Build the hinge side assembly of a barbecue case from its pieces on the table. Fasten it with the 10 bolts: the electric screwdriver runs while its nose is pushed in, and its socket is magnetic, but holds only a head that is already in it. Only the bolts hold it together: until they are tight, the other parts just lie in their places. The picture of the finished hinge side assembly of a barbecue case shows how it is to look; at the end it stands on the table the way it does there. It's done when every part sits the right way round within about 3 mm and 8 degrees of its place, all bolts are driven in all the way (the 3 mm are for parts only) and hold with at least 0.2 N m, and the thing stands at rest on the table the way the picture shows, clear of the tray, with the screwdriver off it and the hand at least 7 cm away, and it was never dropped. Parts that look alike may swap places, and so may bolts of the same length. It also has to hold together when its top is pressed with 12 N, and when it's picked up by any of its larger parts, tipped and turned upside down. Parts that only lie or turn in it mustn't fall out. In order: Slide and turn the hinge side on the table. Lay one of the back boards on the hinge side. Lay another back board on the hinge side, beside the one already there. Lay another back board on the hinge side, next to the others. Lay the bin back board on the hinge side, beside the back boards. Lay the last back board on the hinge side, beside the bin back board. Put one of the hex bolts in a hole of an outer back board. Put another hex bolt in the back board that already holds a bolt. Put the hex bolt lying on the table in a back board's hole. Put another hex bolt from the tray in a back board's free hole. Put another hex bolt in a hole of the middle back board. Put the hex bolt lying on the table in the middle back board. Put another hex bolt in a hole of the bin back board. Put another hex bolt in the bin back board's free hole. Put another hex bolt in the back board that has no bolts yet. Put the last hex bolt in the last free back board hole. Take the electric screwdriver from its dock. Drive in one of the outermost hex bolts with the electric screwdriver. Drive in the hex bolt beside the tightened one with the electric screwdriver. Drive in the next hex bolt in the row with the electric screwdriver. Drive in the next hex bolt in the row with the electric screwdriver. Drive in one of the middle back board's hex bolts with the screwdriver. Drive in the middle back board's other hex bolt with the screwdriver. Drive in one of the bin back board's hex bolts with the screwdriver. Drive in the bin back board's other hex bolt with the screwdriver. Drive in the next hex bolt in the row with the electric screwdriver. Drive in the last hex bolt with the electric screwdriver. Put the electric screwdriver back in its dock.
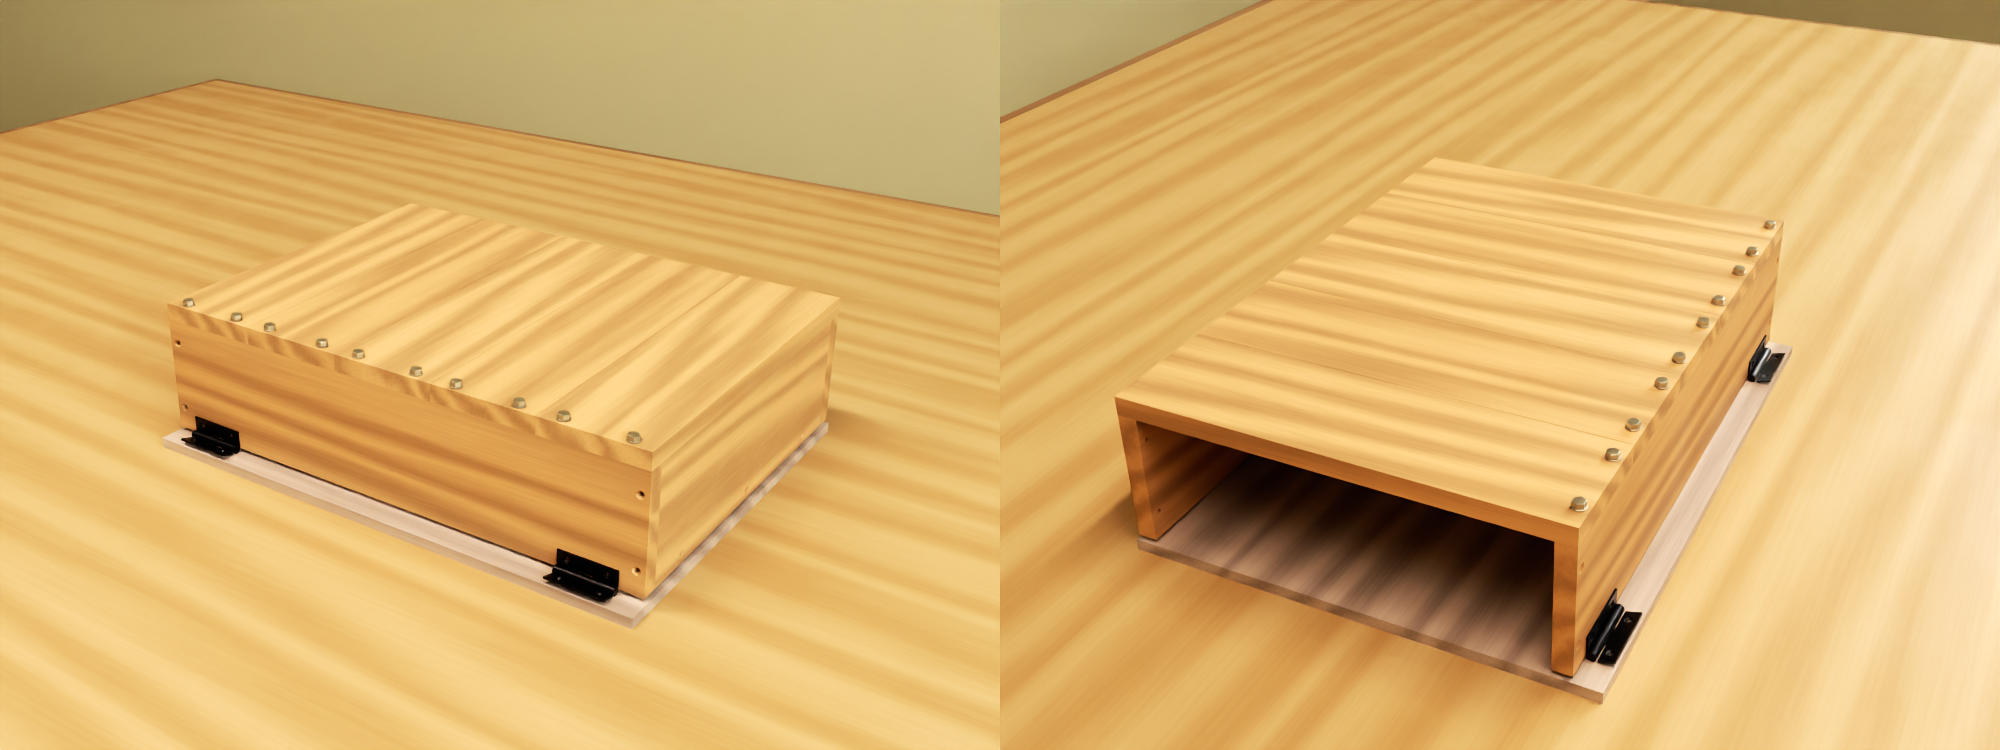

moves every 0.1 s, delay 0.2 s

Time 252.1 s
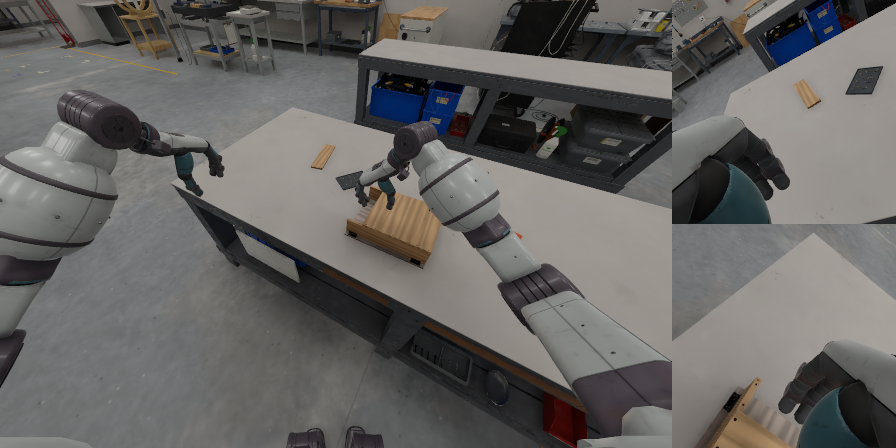C551 R533633387522597494414522545067t521514653i530601654m506601654e604612295 L406600375500600500475500403066t521485653i530399655m506399654e352598261 E500550

B510509500
B514513500
B518517500
B522521500
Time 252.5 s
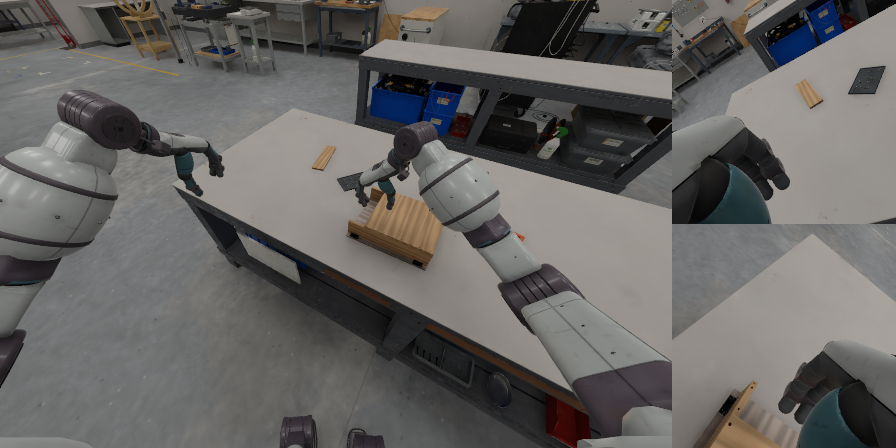C550 R532633387522597494413522545067t521514653i530601654m506601654e604612295 L406600375500600500475500403066t521485653i530399655m506399654e352598261 E500550

B526524500
B529527501
B531530501
B534533501
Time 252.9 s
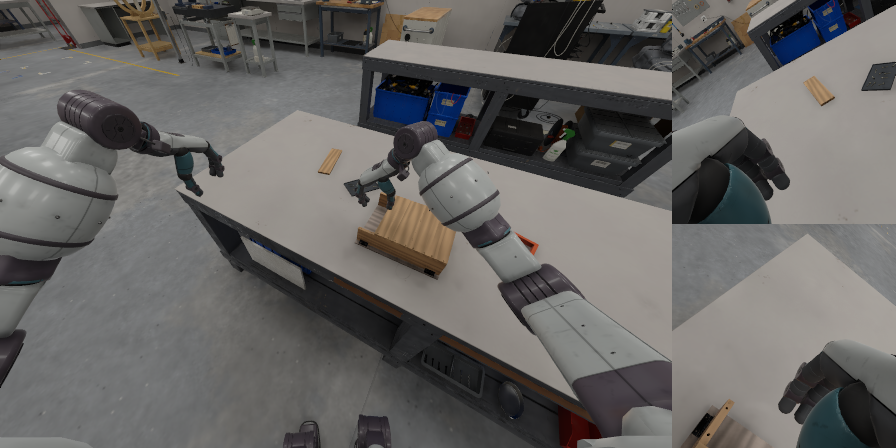C550 R532633387522597494414522545067t521514653i530601654m506601654e604612295 L406600375500600500475500403066t521485653i530399655m506399654e352598261 E500550

B537535500
B539537500
B541539500
B542540500
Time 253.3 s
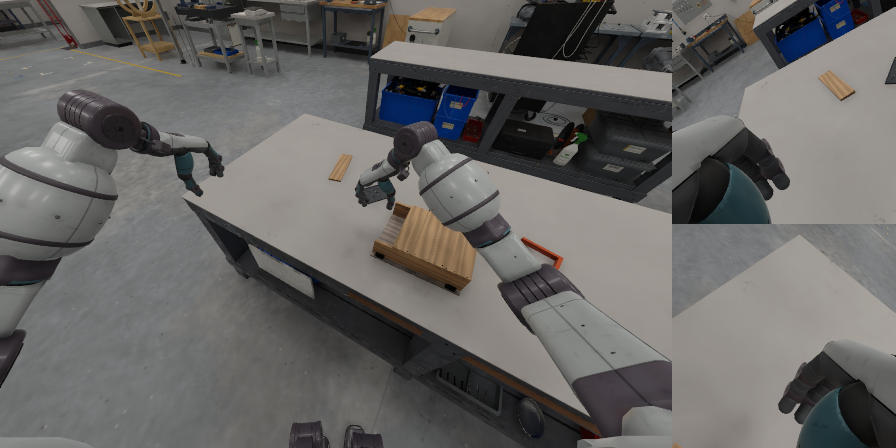C550 R532633387522597494414522545067t521514653i530601654m506601654e604612295 L406600375500600500475500403066t521485653i530399655m506399654e352598261 E500550

B543541501
B544541501
B544541501
B544541500
